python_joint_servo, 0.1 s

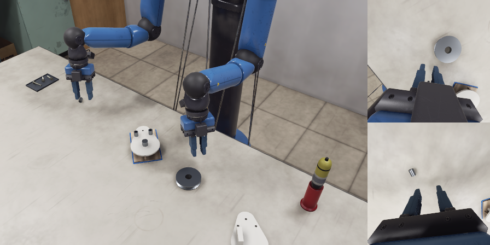R joints 13 4 103 7 -100 -44, 482 -278 61, 14 10 -99, -54 84 1, 39. L joints -1 1 107 -9 -101 51, 461 243 62, 12 16 -98, 80 -61 0, 21. Torso joints 677. Base. Camera 1096 659 818, -61 -46 -65, -60 80 0
right.servo_j([0.227, 0.077, 1.793, 0.128, -1.748, -0.770])
right.gripper.move(0.039)
left.servo_j([-0.019, 0.009, 1.873, -0.159, -1.758, 0.899])
left.gripper.move(0.021)
torso.move(0.677)
base.move(0.000, 0.000, 0.000)

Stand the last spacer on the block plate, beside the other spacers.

right.servo_j([0.340, 0.061, 1.785, 0.163, -1.740, -0.952])
right.gripper.move(0.034)
left.servo_j([-0.020, 0.010, 1.872, -0.160, -1.758, 0.899])
